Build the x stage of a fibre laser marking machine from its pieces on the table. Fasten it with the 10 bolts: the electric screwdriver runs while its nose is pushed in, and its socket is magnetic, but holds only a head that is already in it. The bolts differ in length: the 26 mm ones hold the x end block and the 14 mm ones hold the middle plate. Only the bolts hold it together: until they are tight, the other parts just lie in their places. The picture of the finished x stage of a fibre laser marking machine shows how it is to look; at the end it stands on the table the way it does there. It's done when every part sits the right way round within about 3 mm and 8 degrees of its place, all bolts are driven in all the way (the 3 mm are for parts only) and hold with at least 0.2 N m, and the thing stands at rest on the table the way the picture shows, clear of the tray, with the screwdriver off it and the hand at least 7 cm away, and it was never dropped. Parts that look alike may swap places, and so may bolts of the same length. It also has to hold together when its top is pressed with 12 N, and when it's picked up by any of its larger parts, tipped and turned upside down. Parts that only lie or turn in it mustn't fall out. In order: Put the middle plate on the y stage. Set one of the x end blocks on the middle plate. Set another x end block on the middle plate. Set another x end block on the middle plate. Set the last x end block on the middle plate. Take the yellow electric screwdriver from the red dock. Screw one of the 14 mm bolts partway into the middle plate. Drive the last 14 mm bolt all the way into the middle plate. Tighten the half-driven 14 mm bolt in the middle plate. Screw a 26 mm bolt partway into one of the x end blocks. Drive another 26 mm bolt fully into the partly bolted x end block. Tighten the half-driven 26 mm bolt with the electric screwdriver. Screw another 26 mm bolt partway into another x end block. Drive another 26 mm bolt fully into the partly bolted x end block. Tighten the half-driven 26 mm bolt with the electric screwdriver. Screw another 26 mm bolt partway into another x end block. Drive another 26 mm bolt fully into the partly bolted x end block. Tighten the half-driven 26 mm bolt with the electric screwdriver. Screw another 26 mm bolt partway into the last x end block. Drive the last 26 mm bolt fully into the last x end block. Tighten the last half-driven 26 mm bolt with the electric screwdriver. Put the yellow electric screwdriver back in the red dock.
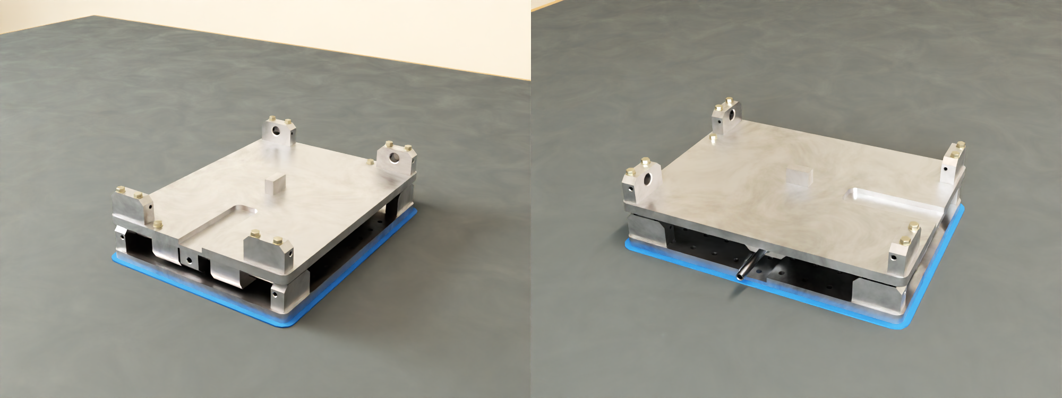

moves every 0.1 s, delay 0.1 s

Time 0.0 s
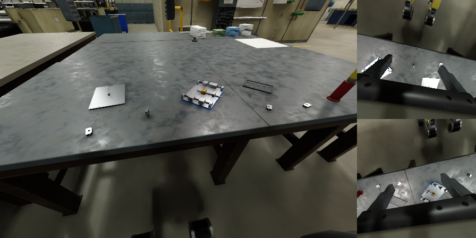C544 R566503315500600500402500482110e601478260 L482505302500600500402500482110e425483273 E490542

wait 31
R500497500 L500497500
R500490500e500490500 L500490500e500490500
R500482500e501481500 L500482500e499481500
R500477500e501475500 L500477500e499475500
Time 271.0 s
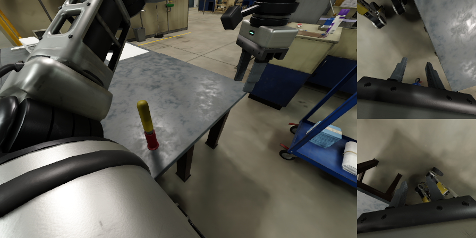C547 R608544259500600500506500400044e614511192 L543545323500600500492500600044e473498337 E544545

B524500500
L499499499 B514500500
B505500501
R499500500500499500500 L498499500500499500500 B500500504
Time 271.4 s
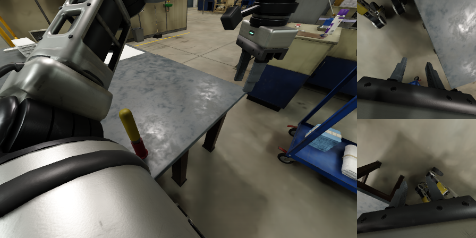C547 R608544259500600500506500400044e613511190 L543545323500600500492500600044e472498335 E544545

R498500503 L495499501 B499500511
R497500508500498500500 L493500503500498500500 B500500518
R496500512500497500500 L491501505500497500500 B501500525
R496500512500497500500e498494511 L489500505500497500500 B501500531
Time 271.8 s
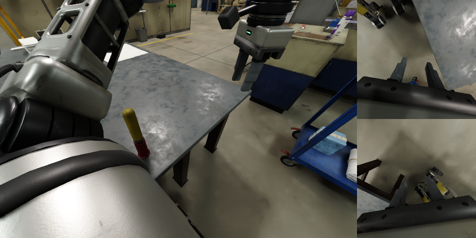C547 R607544261500600500509500400044e613511195 L541545324500600500490500599044e468499336 E544545

R496500512500497500500 L489500505500497500500 B500500537
R495500511500497499500 L489500504500497500500 B500500543
R495500511500497499500 L490500504500497500500 B500500549
R496500511500497500500 L490500504500498500500 B500500555
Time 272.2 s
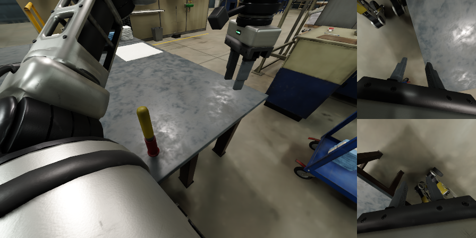C547 R605544266500600500513500401044e612509201 L536545326500600500485500599044e462500336 E544545

R496500510 L490500504500498500500 B500500560
R495500509500498500500 L491500504500497500500 B500500565
R496500509500498500500 L492500503 B500500569
R496500508500498500500 L492500502500498500500 B500500572
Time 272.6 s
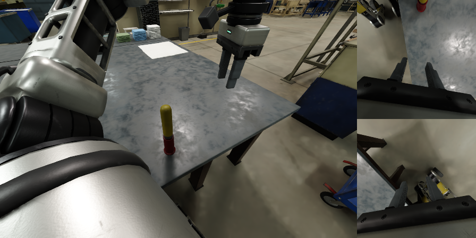C547 R603544271500600500517500401044e612508206 L532545328501600500481500598044e457501336 E544545

R497500506500498500500 L493499502500498500500 B500500575
R497500505500498500500 L494499502 B500500578
R497500505 L495500502500499500500 B500500580
R498500505501499500500 L496500502 B500500582
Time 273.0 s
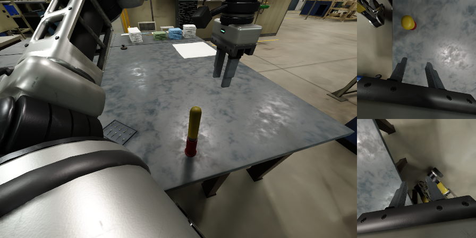C547 R602544274500600500520500402044e611508209 L529545329501600500479500598044e454501336 E544545

R498500504 L496500501500499500500 B500500583
R499500503500499500500 L497500500500499501500e497497499 B500500584
B500500584
L500500500 B500500583
